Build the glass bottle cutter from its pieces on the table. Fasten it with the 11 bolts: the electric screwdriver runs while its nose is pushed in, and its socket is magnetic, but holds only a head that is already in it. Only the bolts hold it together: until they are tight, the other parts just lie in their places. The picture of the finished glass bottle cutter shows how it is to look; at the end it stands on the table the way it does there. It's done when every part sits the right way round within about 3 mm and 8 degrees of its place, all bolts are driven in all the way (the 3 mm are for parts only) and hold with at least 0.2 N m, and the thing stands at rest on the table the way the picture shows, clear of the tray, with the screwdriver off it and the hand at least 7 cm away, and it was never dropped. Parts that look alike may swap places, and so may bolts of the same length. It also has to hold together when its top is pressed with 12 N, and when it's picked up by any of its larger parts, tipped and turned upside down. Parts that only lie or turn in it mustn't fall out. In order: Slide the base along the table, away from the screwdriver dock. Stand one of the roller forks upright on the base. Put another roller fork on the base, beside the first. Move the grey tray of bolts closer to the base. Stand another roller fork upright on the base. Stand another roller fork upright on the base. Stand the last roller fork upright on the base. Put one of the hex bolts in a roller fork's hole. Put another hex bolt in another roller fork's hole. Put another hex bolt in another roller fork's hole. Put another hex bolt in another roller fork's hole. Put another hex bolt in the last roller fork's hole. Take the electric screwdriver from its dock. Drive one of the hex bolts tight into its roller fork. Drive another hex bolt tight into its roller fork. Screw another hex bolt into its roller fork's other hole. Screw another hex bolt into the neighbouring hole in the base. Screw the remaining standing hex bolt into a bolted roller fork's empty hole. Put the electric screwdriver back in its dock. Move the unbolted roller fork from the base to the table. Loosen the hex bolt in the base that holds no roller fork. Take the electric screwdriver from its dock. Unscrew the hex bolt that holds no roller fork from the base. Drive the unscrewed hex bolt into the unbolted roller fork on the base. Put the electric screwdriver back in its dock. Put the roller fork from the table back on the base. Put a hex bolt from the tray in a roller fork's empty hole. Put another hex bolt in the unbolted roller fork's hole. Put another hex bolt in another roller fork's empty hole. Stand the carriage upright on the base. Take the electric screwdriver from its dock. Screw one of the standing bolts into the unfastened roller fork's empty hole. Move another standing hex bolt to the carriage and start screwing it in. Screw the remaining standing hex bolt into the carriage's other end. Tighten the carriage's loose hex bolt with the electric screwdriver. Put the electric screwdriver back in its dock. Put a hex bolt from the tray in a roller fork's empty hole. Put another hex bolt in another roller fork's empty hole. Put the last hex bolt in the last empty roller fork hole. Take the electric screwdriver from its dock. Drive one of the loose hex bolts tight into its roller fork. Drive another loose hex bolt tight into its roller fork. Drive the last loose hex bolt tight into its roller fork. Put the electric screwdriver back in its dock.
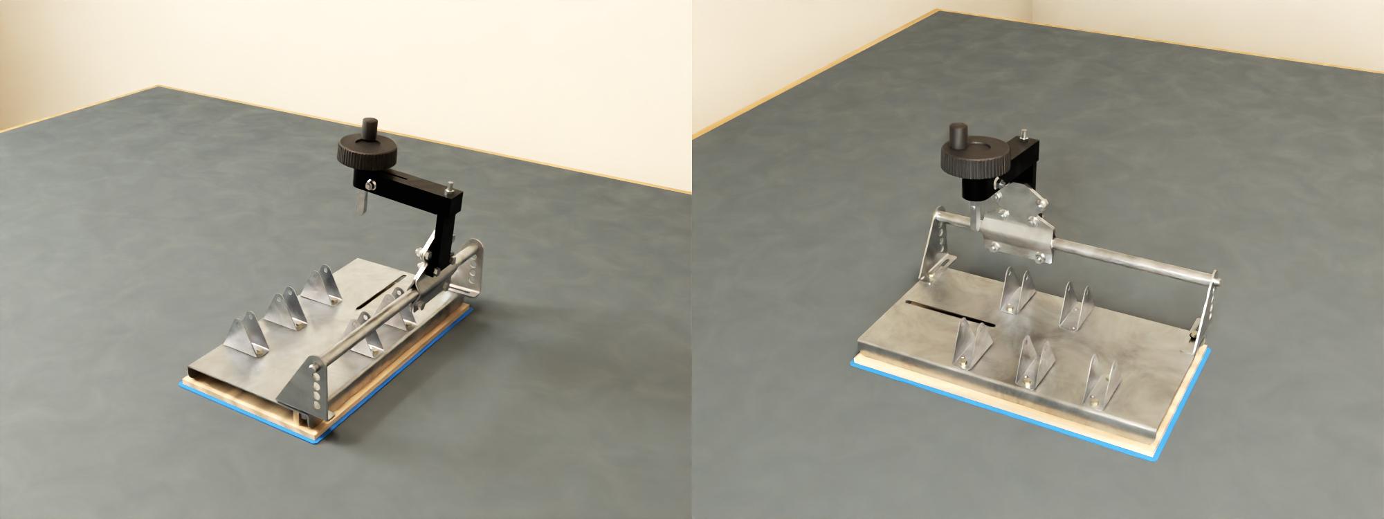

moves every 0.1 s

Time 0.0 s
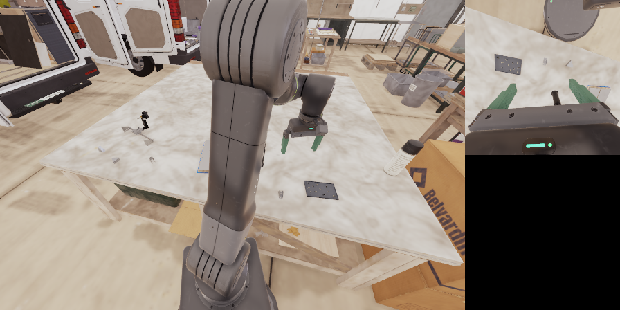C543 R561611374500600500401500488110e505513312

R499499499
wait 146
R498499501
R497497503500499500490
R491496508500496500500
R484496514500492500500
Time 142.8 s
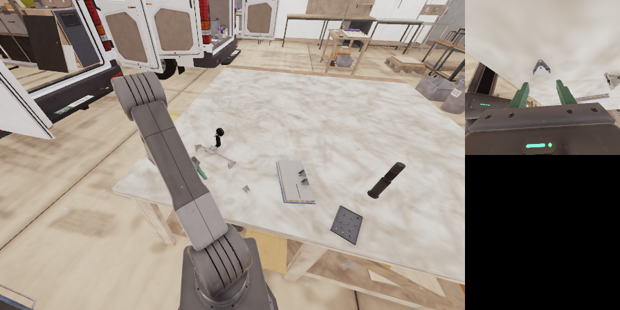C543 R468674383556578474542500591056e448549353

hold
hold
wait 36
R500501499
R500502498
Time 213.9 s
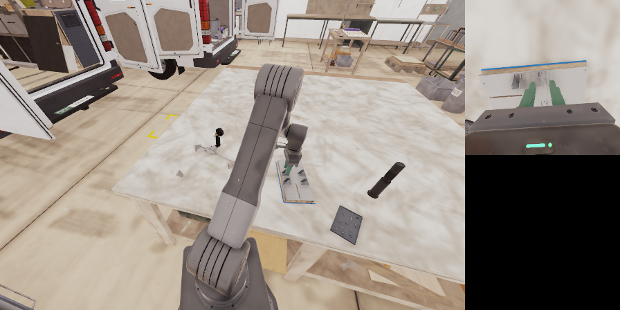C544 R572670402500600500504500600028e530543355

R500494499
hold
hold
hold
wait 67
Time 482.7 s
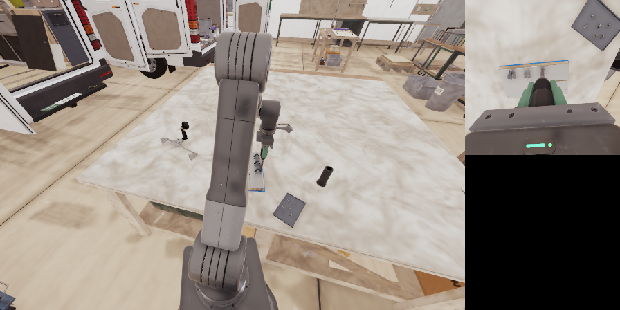C543 R537646406500600500495500400032e505527342

R500490500
R498490499
R495486498
R492481498
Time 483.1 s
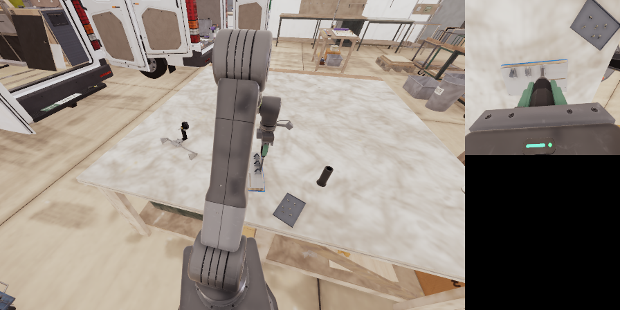C543 R536642406500600500495500400032e504526340

R488484499
R485493499
R485504500
R488511500
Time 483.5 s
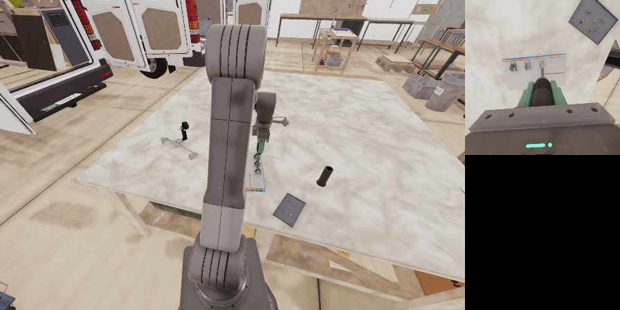C543 R531639406500600500495500400032e501524338

R492512499
R496509498
R499504498
hold
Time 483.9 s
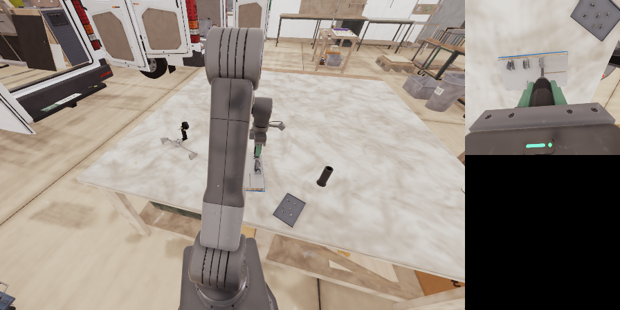C543 R529644406500600500495500400032e501526340

hold
hold
hold
hold
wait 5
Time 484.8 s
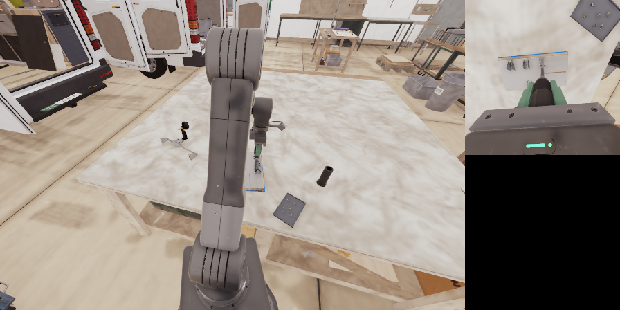C543 R529644406500600500495500400032e501526340

hold
hold
hold
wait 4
R499500499
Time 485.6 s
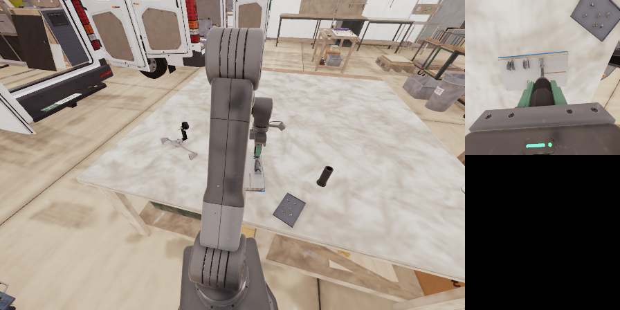C543 R529644406500600500495500400032e501526340

R499502499
R500504500
R501505500
R501504500
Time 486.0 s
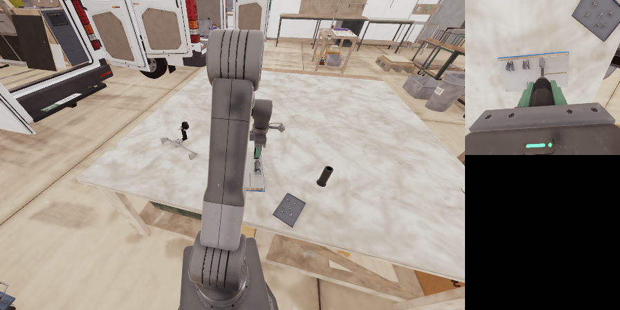C543 R529646406500600500495500400032e501527342

R500502499
R499500499
R498500499
hold
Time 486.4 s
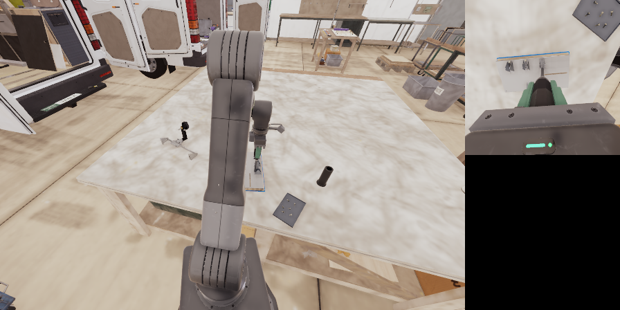C543 R529647406500600500495500400032e501527343

R499499498
R500499498
R501499498
R502498499
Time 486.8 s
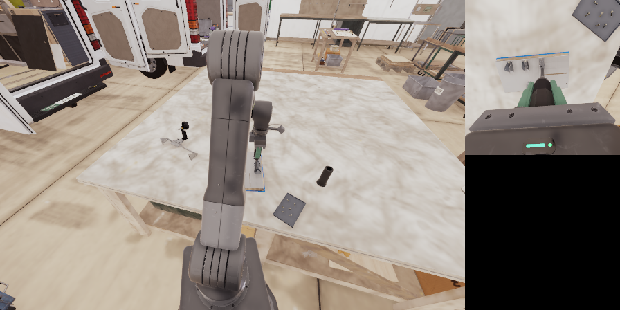C543 R529647406500600500495500400032e501527342

R501498500
R500499501
R499499501
R498499501
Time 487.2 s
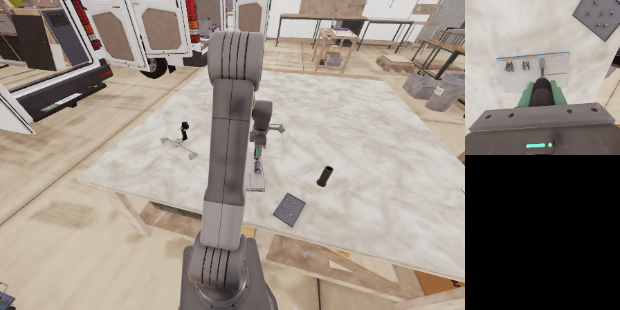C543 R529647407500600499495499400032e501527343

R498499499
hold
R500499498
R501499499
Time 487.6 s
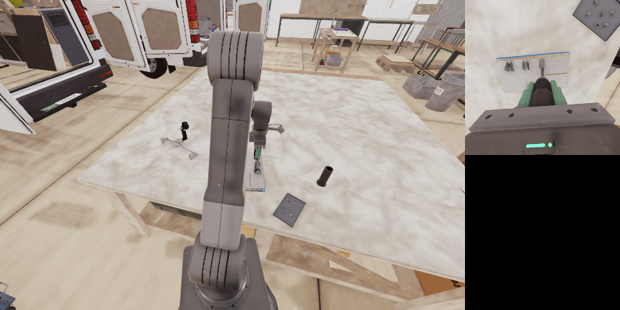C543 R529648406500600500495500400032e501527343

hold
hold
hold
hold
R500498499501500499500
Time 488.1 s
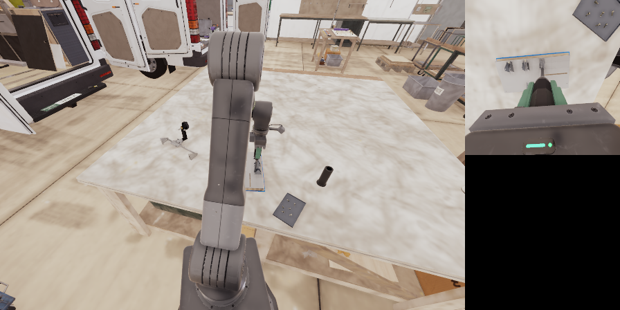C543 R529648406500600499495499400032e501527343

hold
hold
hold
hold
hold
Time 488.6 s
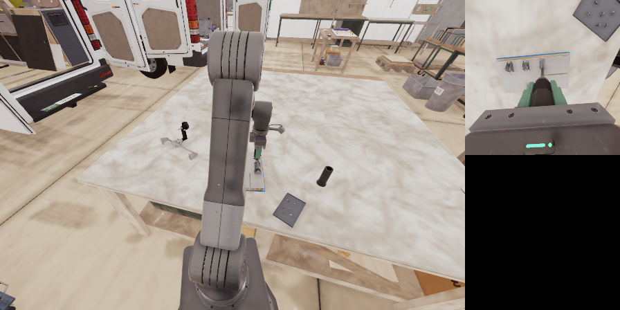C543 R529648406500600500495500400032e501527343

hold
hold
R500499499
R499500499
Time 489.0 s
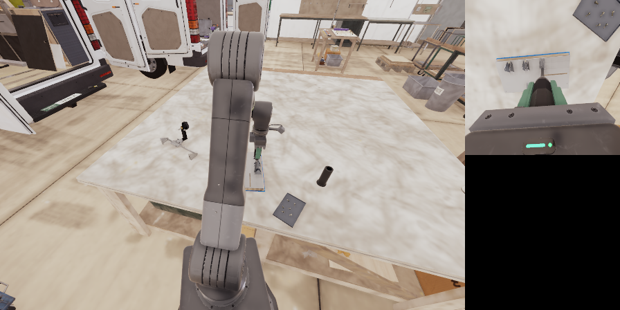C543 R529648406500600500495500400032e501527343

R499501499
R499500499
R500499498
hold
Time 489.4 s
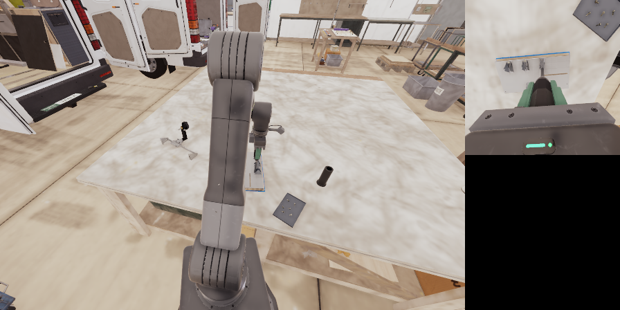C543 R529648406500600500495500400032e501527343

R501498498
R501498500
hold
R499499501
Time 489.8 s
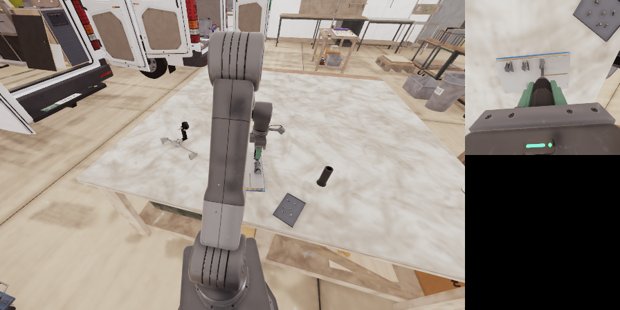C543 R529648406500600500495500400032e501527343

R498499500
R498499499
R498499498
R499500499
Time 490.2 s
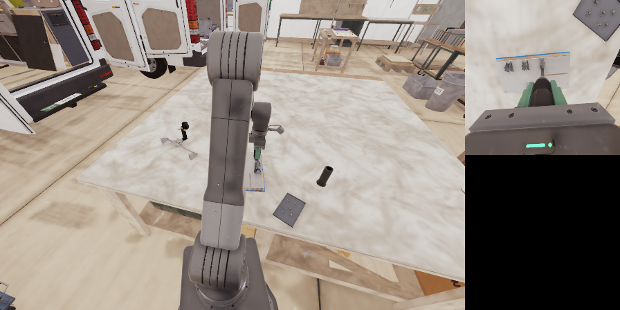C543 R529648406501600500495500400032e501527343

R501501499
R501502500
R500503500
hold
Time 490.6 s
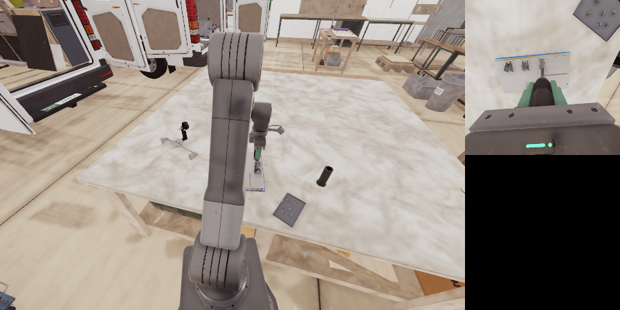C543 R529649406500600500495500400032e501528344

R500502499
R500502499
hold
hold
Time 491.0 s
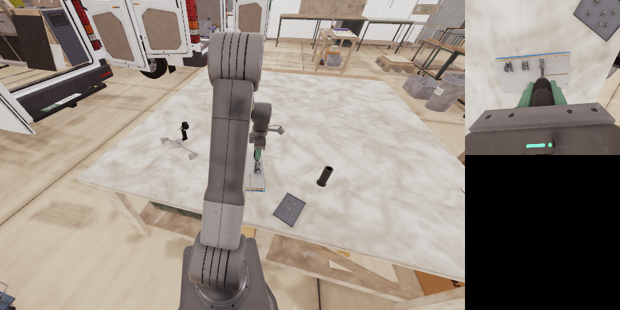C543 R529649406500600500495500400032e501528344

hold
hold
hold
R500500500
